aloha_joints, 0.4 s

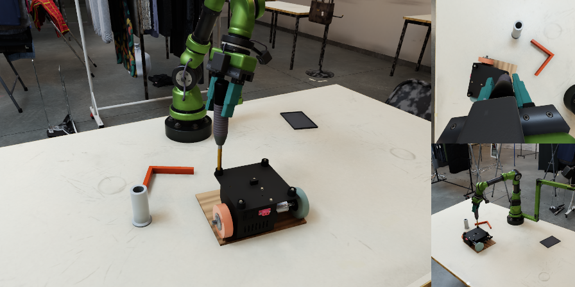R joints -51 20 -70 94 -155 -81 -100, 408 -99 269, 10 -32 -94, -96 -29 0, 38. Camera 999 -427 557, -77 42 -49, 47 88 2
[-0.890, 0.353, -1.216, 1.633, -2.697, -1.407, -1.749, 0.41]

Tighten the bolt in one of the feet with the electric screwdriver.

[-0.893, 0.356, -1.217, 1.645, -2.705, -1.390, -1.752, 0.30]
